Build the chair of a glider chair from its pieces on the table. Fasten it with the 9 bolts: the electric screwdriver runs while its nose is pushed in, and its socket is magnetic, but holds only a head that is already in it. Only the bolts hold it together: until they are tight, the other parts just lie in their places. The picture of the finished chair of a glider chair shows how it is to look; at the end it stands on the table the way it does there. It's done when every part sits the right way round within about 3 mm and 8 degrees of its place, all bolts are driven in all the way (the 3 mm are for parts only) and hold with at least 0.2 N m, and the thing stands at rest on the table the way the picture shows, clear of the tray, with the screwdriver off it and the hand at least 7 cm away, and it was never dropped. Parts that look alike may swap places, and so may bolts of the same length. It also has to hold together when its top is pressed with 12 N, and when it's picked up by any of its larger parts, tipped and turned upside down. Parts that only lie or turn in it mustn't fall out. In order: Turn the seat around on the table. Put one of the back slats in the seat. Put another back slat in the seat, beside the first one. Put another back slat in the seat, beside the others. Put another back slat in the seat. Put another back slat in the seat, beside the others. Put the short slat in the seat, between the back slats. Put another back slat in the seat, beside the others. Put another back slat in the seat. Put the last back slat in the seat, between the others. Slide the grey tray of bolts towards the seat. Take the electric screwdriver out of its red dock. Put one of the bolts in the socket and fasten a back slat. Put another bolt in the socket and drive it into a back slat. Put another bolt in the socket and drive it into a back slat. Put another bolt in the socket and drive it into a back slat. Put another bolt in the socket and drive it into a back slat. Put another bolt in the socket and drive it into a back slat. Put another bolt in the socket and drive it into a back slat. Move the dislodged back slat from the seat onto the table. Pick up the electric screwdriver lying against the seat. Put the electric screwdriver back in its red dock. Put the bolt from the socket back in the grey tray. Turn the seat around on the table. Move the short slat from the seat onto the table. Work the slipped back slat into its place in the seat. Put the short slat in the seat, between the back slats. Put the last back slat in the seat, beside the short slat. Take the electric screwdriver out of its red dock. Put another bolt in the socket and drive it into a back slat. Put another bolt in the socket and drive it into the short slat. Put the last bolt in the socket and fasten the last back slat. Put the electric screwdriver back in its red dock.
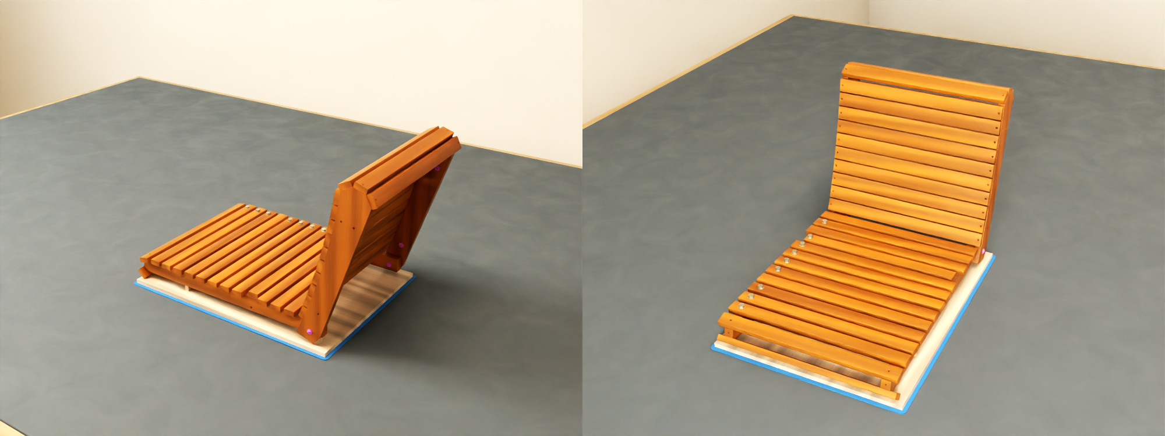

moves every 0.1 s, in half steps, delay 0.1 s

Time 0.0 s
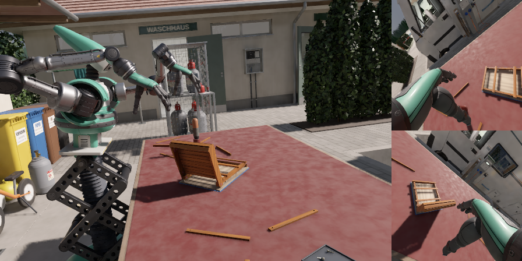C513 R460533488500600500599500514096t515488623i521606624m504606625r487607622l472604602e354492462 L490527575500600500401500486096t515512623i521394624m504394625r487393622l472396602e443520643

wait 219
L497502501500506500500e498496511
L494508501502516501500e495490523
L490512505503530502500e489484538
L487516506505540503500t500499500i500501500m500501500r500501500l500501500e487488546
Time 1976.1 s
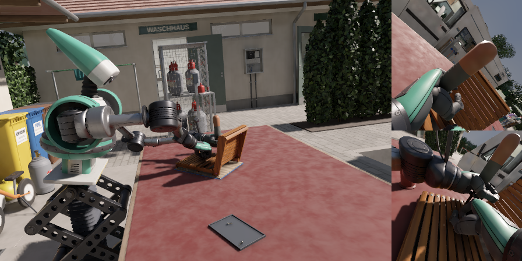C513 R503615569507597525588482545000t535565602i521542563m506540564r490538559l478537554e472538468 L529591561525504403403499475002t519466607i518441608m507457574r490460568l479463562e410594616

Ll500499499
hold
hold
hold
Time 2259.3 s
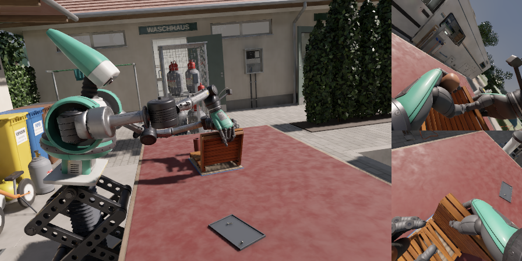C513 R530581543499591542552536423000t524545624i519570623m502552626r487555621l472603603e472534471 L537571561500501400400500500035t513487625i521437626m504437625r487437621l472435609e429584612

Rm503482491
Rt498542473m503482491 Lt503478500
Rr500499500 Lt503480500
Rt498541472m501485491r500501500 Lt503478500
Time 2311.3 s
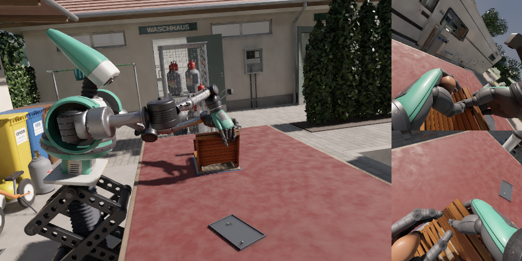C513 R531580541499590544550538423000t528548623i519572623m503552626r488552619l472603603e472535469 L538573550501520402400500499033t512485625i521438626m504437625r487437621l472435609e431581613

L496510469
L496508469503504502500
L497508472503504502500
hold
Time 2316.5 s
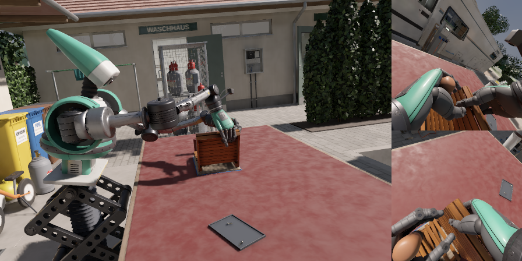C513 R531580541499589545550539423000t528548623i519574623m504553627r488552619l472603603e472535468 L538573548501523403400500499040t511493624i521438626m504437625r487437621l472435609e432580613

Rt495539475m501480491
hold
hold
hold
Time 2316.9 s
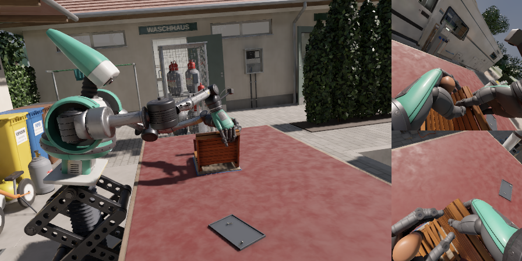C513 R531580541499590544550539422000t528548623i519574623m504553627r488552619l472603603e472535468 L538573548501523403400500499039t511492624i521438626m504437625r487437621l472435609e432580613

hold
hold
hold
hold
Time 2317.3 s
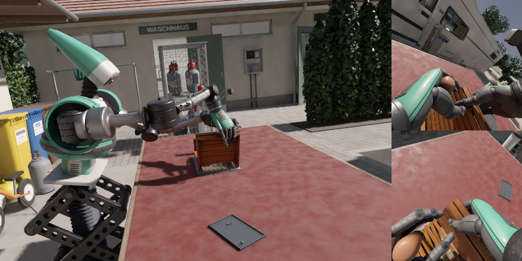C513 R531580541499590544550539422001t529547623i519573623m504553627r488552619l472603603e472535469 L538573548501523403400500499039t511491624i521438626m504437625r487437621l472435609e432580613

hold
Rt494540474
hold
hold
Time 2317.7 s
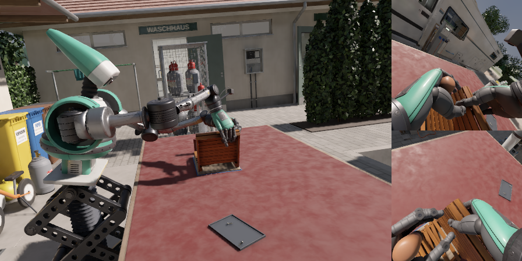C513 R531580541499590544550539422001t529547624i519573623m504553627r488552619l472603603e472535469 L538573548501523403400500499039t511491624i521438626m504437625r487437621l472435609e432580613

hold
hold
hold
hold
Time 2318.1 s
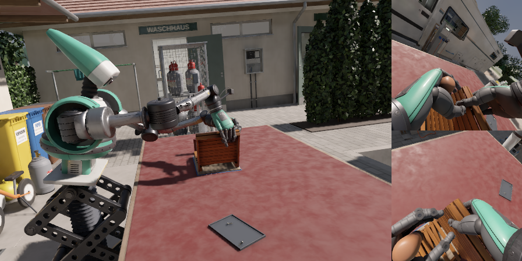C513 R531580541499590544550539422000t529548623i519573623m504553627r488552619l472603603e472535468 L538573548501523403400500499038t511491624i521438626m504437625r487437621l472435609e432580613

hold
hold
hold
hold
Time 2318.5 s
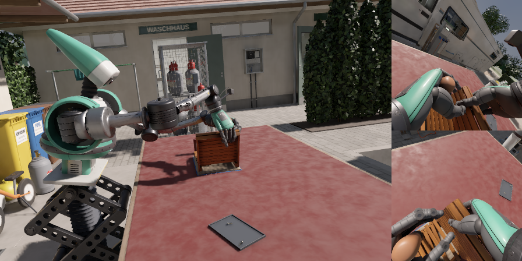C513 R531580541499590544550539422000t529548623i519573623m504552627r488552619l472603603e472535468 L538573548501523403400500499038t511490624i521438626m504437625r487437621l472435609e432580613

hold
hold
hold
hold
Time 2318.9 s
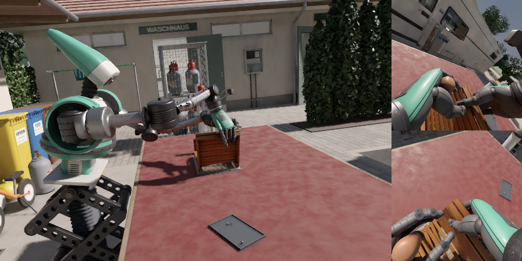C513 R531580541499590544550539422000t529548623i519573623m504552627r488552619l472603603e472535468 L538573548501523403400500499038t511490624i521438626m504437625r487437621l472435609e432580613

hold
hold
hold
hold
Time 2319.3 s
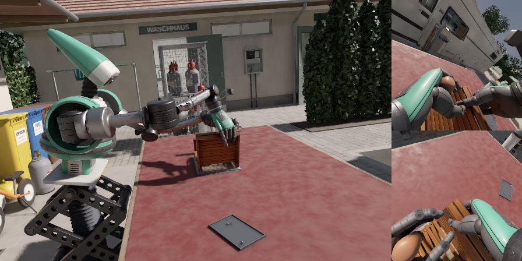C513 R531580541499590544549539422000t529548623i519573623m504552627r488552619l472603603e472535469 L538573548501523403400500499037t511490624i521438626m504437625r487437621l472435609e432580613

hold
Rt494539475
hold
L498508475
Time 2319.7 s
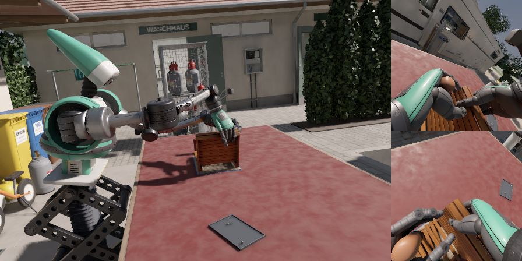C513 R531580541499589545550539423000t528548623i519572623m504552627r488552619l472603603e472535468 L538573548501524403400500499042t511494624i521438626m504437625r487437621l472435609e432580613

L497506472
L496506469
L495508468
L496506466
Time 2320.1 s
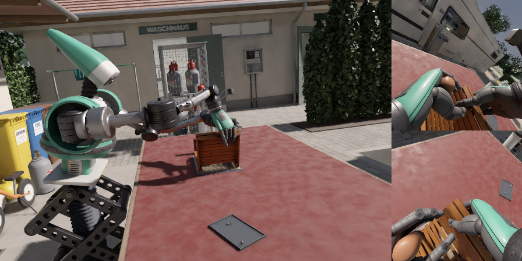C513 R531580541499589545549539423000t528548623i519573623m504553627r488552619l472603603e472535468 L538573548501524403400500499041t511494624i521438626m504437625r487437621l472435609e432580613

hold
hold
Rt495538474m501483491 L495506471
Rt495539475m502480490
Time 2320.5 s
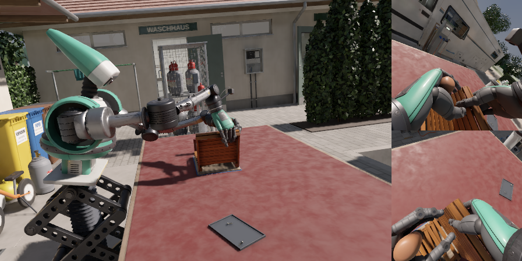C513 R531580541498589545549540423000t528549623i519573623m504553627r488552619l472603603e472535468 L538573548501525403400500499043t510495623i521438626m504437625r487437621l472435609e432580613

hold
Rr500500501
hold
Rr500501501
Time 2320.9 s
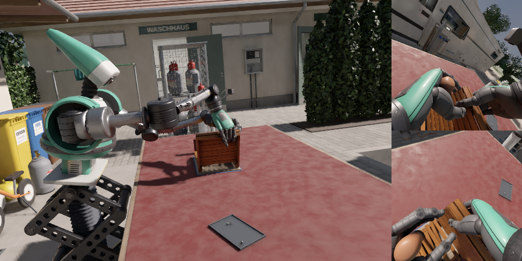C513 R531580541499590544549539422001t528548623i518574623m502553627r488552619l472603603e472535468 L538573548501524403400500499042t511494624i521438626m504437625r487437621l472435609e432580613

Rr500504501
hold
hold
Rr500502501
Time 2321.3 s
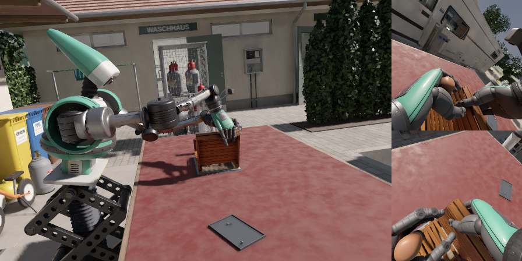C513 R531580541499590544549539422001t528548623i518574623m503553627r488553620l472603603e472535468 L538573548501524403400499499041t511494624i521438626m504437625r487437621l472435609e432580613

Rr500501500
hold
hold
L495508468
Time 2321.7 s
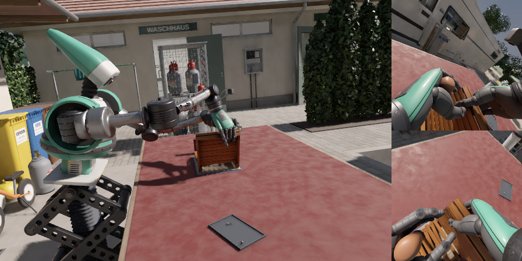C513 R531580541499590544549539422001t528548623i518574623m503553627r488553620l472603603e472535468 L538573548501524403400500499041t511493624i521438626m504437625r487437621l472435609e432580613

Rr501500500 L496508466
L495508463
Rr500499500 L495508461
hold
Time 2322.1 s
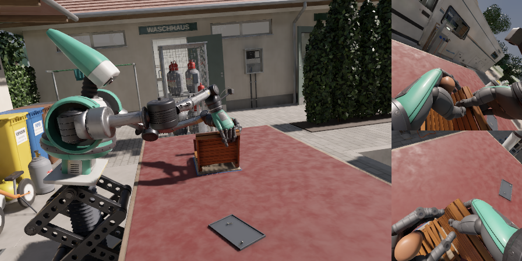C513 R531580541499590544549539422001t528548623i518574623m503553627r488553620l472603603e472535468 L538573547501524403400499498041t511493624i521438626m504437625r487437621l472435609e432580613

Rt494541474
Rr500501500
Rm503481491r500502501
hold
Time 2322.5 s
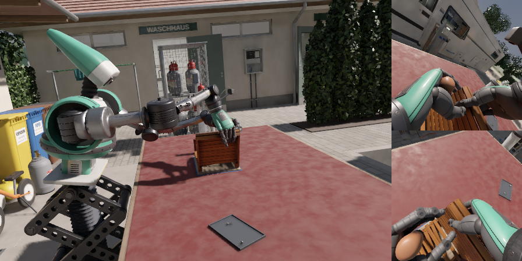C513 R531580540499590544549539422001t528548623i518574623m502553627r488553620l472603603e472535468 L538573547501525403400500498040t511493624i521438626m504437625r487437621l472435609e432580613

Rr500501500
Rt495539475
hold
Rr500498499
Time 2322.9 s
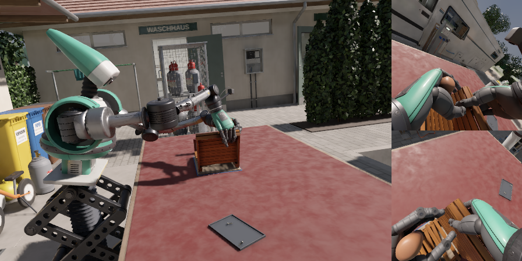C513 R531580540499589545549539422001t528548623i518575623m503554627r488554620l472602603e472535468 L538573547501525403400500498040t511492624i521438626m504437625r487437621l472435609e432580612

hold
hold
hold
hold
